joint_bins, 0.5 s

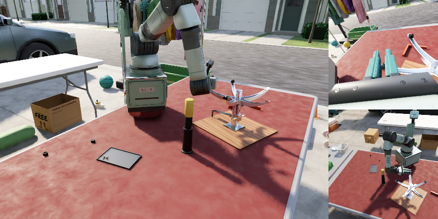R joints 75 52 12 118 49 80 15, 285 -204 231, 49 86 -16, 87 -49 0, 14. Camera -134 -1239 548, 18 90 -40, 98 -19 1

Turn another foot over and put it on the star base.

146 116 110 134 90 145 117 98
